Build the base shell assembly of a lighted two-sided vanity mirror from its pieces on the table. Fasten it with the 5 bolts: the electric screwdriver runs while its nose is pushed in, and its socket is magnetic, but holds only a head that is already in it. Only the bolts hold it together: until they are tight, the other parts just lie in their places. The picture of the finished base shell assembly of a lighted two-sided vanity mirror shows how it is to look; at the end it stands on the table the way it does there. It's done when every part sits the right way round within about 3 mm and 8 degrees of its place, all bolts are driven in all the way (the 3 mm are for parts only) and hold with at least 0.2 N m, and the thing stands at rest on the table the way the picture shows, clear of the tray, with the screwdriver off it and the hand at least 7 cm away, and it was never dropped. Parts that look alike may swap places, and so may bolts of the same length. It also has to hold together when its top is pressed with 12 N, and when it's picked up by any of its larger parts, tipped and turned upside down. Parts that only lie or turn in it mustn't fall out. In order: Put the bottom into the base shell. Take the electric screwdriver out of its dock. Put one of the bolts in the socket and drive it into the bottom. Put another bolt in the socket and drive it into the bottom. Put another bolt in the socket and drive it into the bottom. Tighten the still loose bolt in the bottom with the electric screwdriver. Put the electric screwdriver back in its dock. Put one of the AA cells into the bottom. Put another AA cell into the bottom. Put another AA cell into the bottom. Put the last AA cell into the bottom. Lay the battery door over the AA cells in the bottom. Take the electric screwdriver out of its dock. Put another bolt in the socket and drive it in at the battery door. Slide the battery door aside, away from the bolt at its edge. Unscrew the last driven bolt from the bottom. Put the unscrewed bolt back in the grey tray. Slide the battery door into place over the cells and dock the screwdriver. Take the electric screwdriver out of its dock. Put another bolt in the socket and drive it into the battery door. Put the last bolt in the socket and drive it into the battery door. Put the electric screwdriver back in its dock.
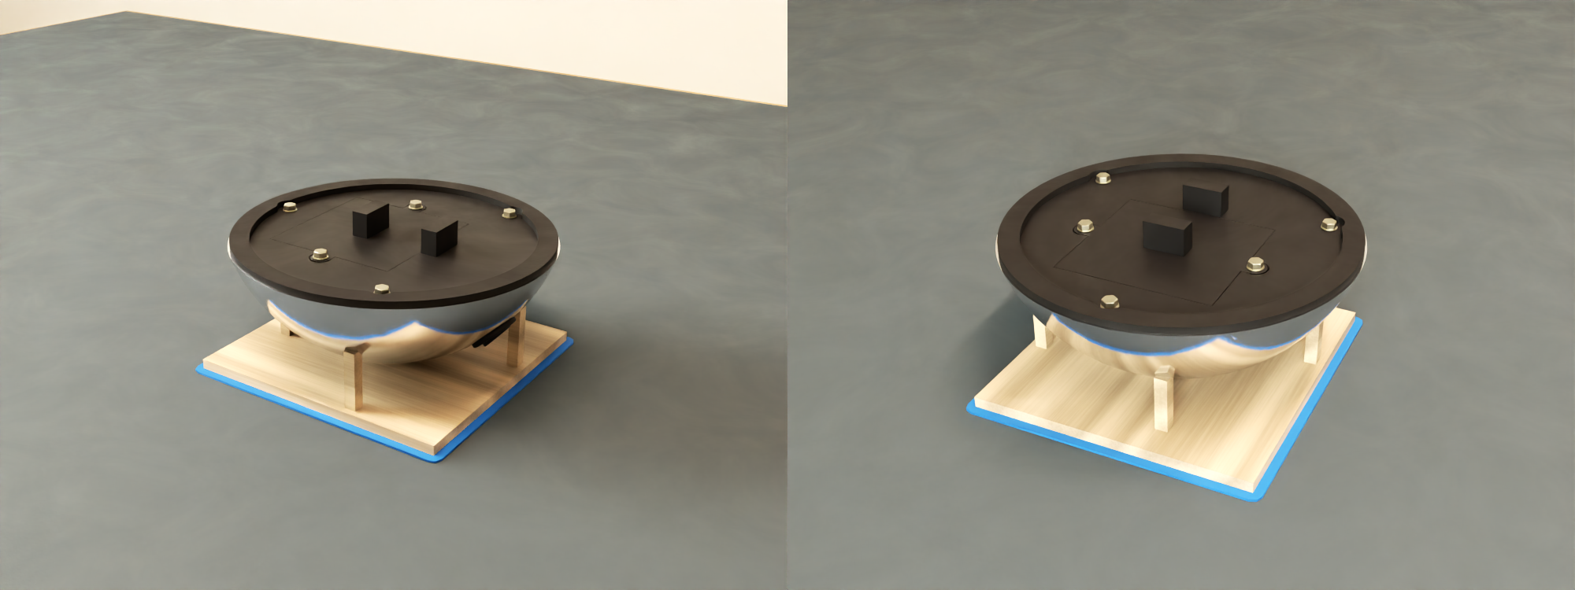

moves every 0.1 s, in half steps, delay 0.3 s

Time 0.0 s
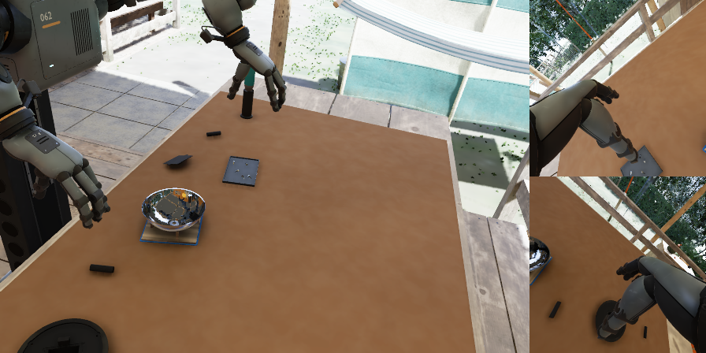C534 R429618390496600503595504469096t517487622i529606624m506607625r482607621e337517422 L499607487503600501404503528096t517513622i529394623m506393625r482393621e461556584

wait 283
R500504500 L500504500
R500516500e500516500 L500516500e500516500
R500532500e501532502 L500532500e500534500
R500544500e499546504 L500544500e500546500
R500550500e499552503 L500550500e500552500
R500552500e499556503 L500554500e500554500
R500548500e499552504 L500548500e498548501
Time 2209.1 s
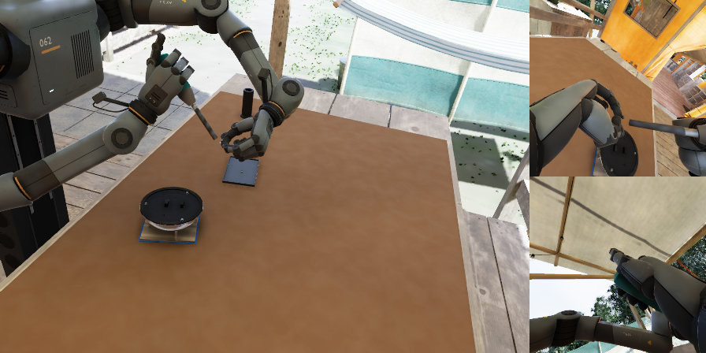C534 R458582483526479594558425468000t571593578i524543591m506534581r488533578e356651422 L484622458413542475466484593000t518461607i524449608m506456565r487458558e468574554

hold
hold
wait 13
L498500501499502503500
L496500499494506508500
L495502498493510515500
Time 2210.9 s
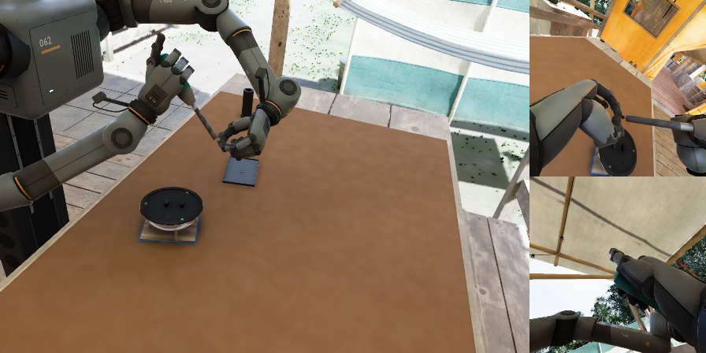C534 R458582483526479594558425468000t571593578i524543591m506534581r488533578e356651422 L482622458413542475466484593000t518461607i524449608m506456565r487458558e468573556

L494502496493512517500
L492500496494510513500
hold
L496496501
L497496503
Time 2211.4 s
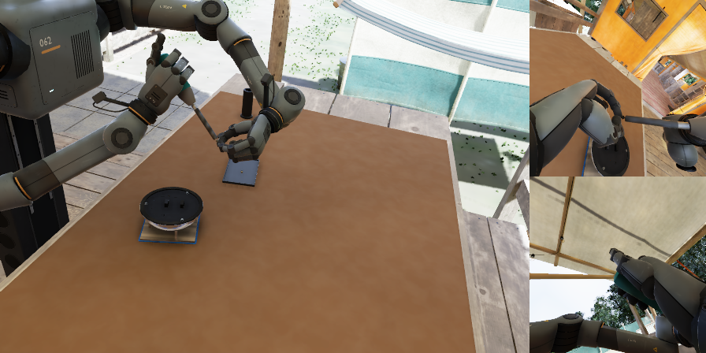C534 R458582483526479594558425468000t571593578i524543591m506534581r488533578e356651422 L482622458407531480475485596000t518460607i524449608m506456565r487458558e469578552

hold
L498498501
hold
hold
hold
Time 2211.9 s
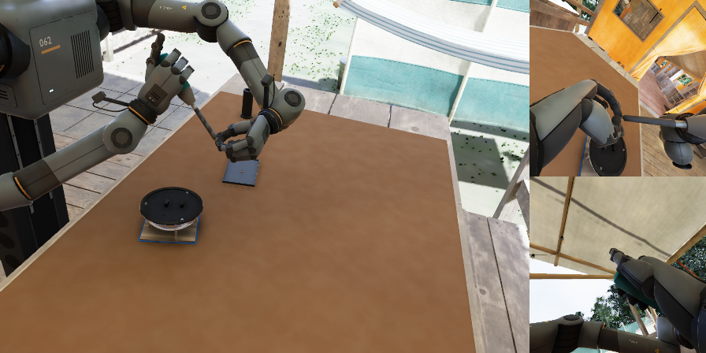C534 R458582483526479594558425468000t571593578i524543591m506534581r488533578e356651422 L481621459407530481476486596000t518460607i524449608m506456565r487458558e469579552

hold
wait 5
L497500499
hold
L496500499501498497500
L496498501502496493500
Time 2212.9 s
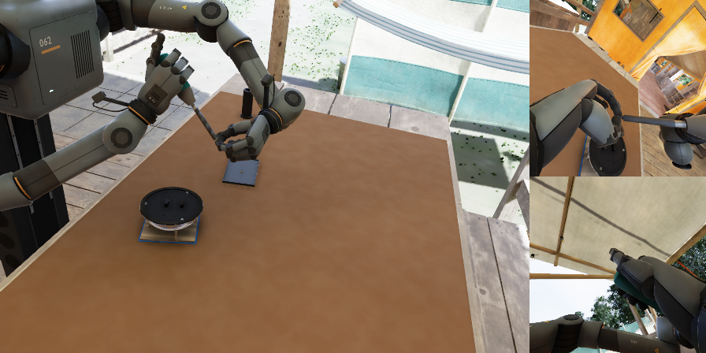C534 R458582483526479594558425468000t571593578i524543591m506534581r488533578e356651422 L481621458407530481476486596000t518460607i524449608m506456565r487458558e469579552

L497496503500496487500
L499496503498494484500
L501496502500490481500
L501496502501490478500
L501494502501490478500
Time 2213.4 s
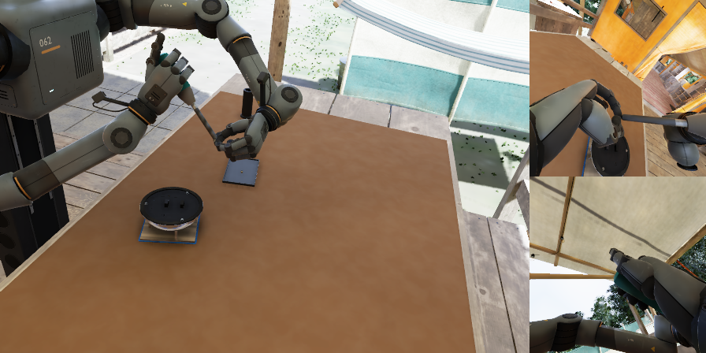C534 R458582483526479594557425468000t571593578i524543591m506534581r488533578e356651422 L480621458409536479473487595000t518460607i524449608m506456565r487458558e469577554

L501496502501494485500
L501496502500496494500
hold
L500498500500500500500
hold
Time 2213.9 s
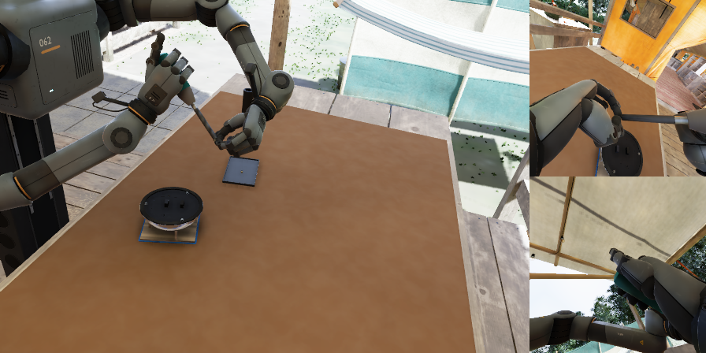C534 R458582483526479594557425468000t571593578i524543591m506534581r488533578e356651422 L480621458418551472464492593000t518460607i524449608m506456565r487458558e468571561

Rr500500495
hold
hold
Rm500500493 L499500503498496501500
L499500503494492502500
L499500503489486504500
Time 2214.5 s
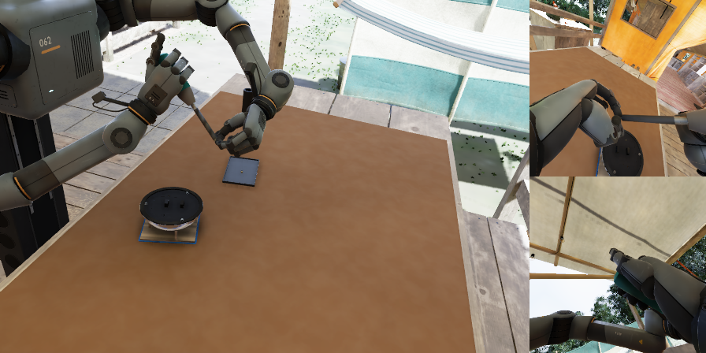C534 R458582483526479594558425468000t571593578i524543591m506534581r488533578e356651422 L481621458419551472463492593000t518460607i524449608m506456565r487458558e468570561

L499500504484482508500
Ri500498493r500500495 L498500505481478511500
L497500503479474512500
L497500503479476512500
Rm500500493 L497502503480478509500
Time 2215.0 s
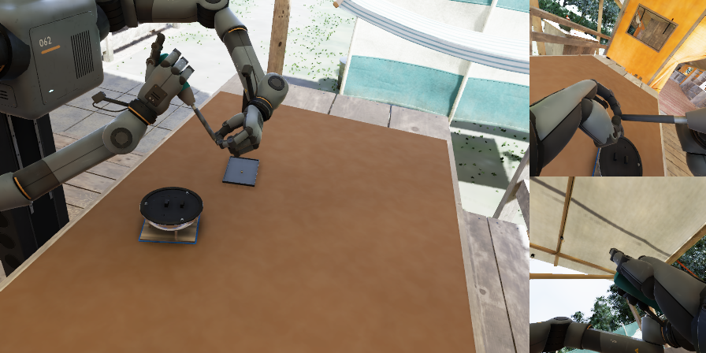C534 R458582483526479594558425468000t571593578i524543591m506533581r488533578e356651422 L481621458421542455451500587000t517460607i524449608m506456565r487458558e467576570

L496502501484480508500
Rr500500495 L498500501489484506500
L498500501493492505500
hold
hold
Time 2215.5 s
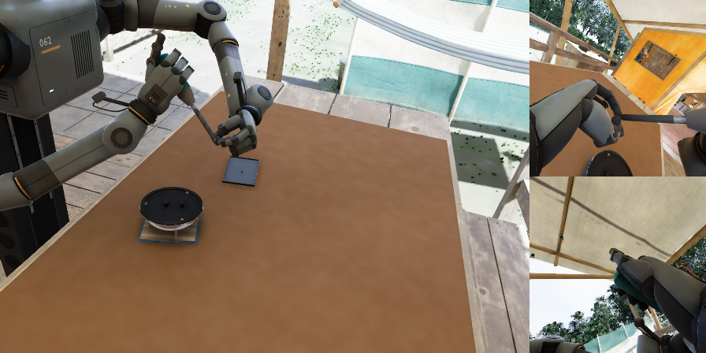C534 R458582483526479594558425468000t571593578i524542591m506533581r488533577e356651422 L480621458428528436436508576000t517460607i524449608m506456565r487458558e464585579

Rr500500495
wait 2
L498498501498498501500
L498500501494494502500
Rm500500493 L499500503491488503500t502497499
L499500503486482507500
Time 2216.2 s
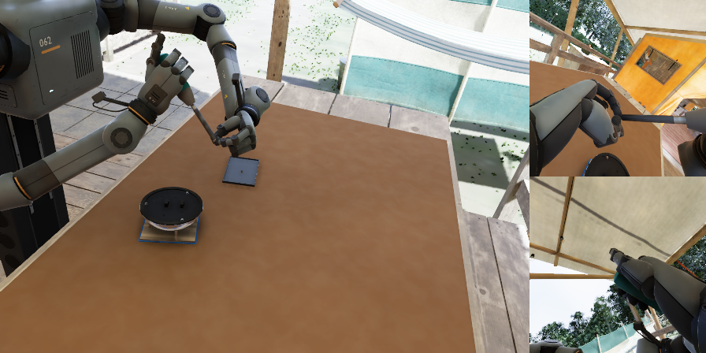C534 R458582483526479594558425468000t571593578i524542591m506533581r488532577e356651422 L480621458429526434434509575000t517460607i524449608m506456565r487458558e463587580

L497500503483478510500
Ri500498493 L496500501481476511500
Rr500500495 L496500501480476509500
L496502501480476509500
L496502501483478510500
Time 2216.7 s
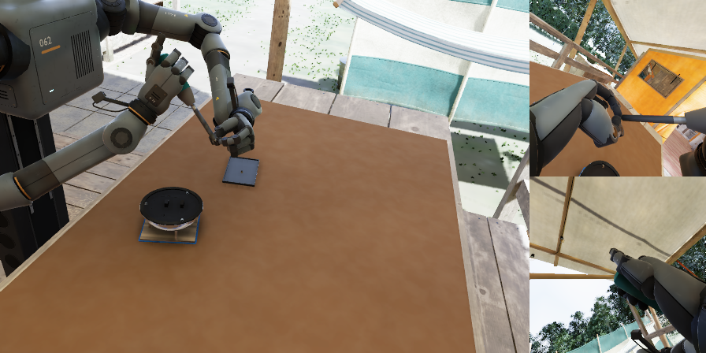C534 R458582483526479594558425468000t571593578i524542591m506533581r488532577e356651422 L480621458437515424425512564000t518460607i524449608m506456565r487458558e459598586

L496500501486482507500e457568505
L498498501491488503500
L498498501
hold
L498500501498500501500
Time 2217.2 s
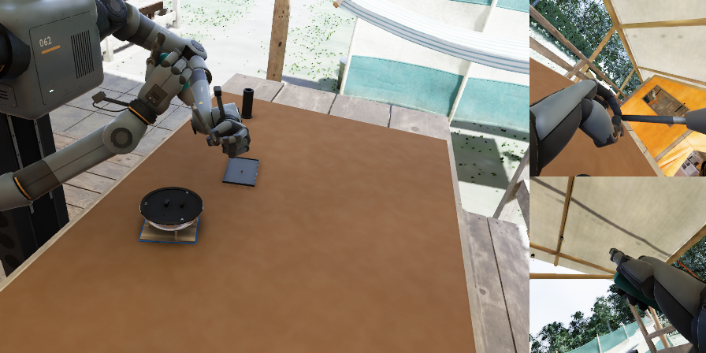C534 R458582483526479594558425468000t571593578i524542590m506533581r488532577e356651422 L480621458453497412412515546000t518460607i524449608m506456565r487458558e447619589

hold
hold
hold
hold
L497498499497496503500
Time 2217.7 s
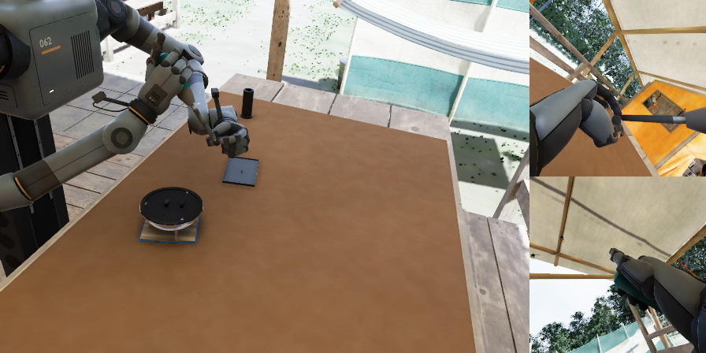C534 R458582483526479594558425468000t571593578i524542590m506533581r488532577e356651422 L480621458456495411411515543000t518460607i524449608m506456565r487458558e445622589

L497500499493490505500
Rm500500493r500500495 L496500501487484507500
L496500501484480508500
L496500501480476509500
L496502501479474512500
L498502501479474512500
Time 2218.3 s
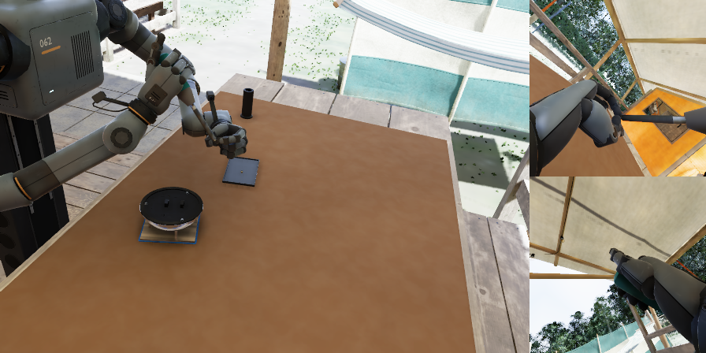C534 R458582483526479594558425468000t571593578i524542590m506533581r488532577e356651422 L480621457464487408407514535000t518460607i524449608m506456565r487458558e439630588

L498502501482476509500
L498502501486482507500
L498502501489488506500
L500500500493494505500
Li500503499
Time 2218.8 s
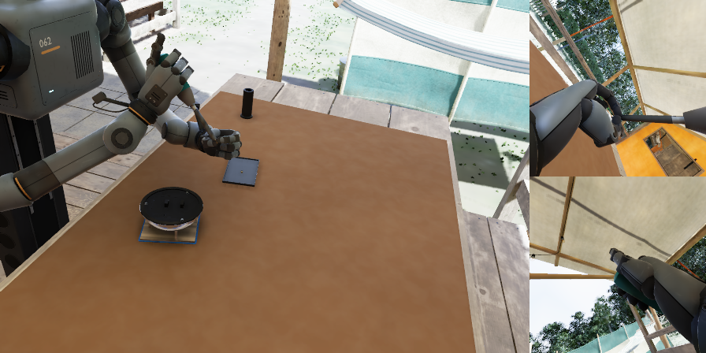C534 R458582483525479594557425468000t571593578i524542590m506533580r488532577e356651422 L481620457486468406401510511000t518460607i524449608m506456565r487458558e414651574

hold
hold
Rr500500495
hold
hold
Ri500498493 L498498501
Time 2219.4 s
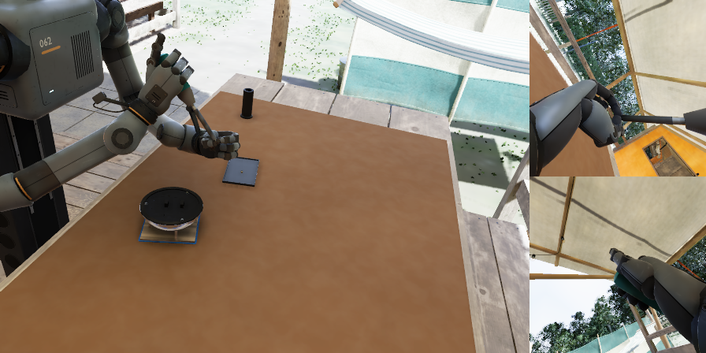C534 R458582483525479594557425468000t571593578i524542590m506533580r488532577e356651422 L481620457490464407401508507000t518460607i524450609m506456565r487458558e408653570

Rm500500493
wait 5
L500500500i500502499
L502502499t501498499i500501499m500500502r500500501
L502504499r500500502
L502504499t500499499m500500503r500501503
Lm500500503r500501503
Rr500500495 L502502499i500501500m500500503
L504504499r500500502
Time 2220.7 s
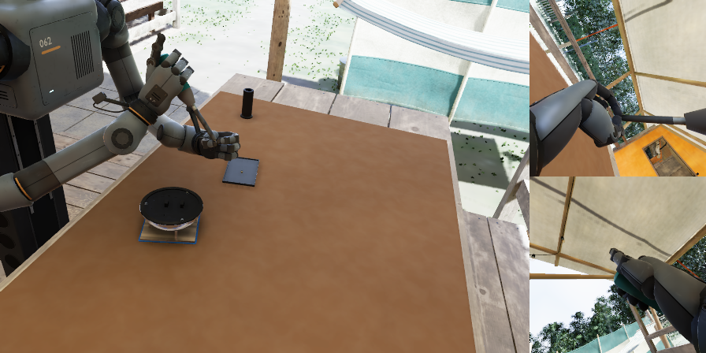C534 R458582483525479594557425468000t571593578i524542590m506533580r488532576e356651422 L481621457490464407401508507000t518461607i524449609m506456567r487458559e408653570

L504506499t500499500i500499500m500500502r500500502
L505506496i500500499
Rm500500493 L505506496500498500500
Rr500500495 L510504499i500501500m500500501r500500501
L518502504
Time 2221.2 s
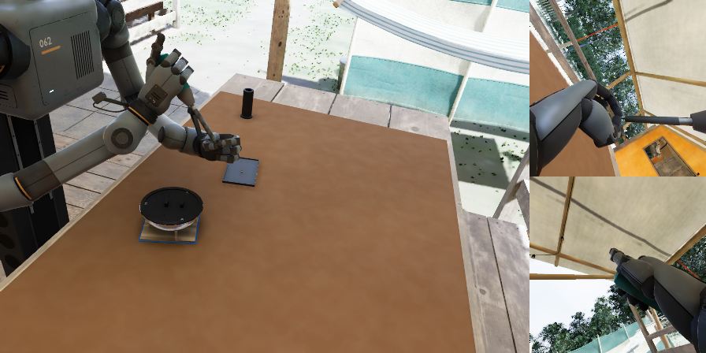C534 R458582483525479594558425468000t571593578i524542590m506532580r488532576e356651422 L482622457490464407401508507000t518460607i524449608m506456571r487459563e409653569

L524498506
L524494508
Rr500500494 L522490509
L520490510
L515492507
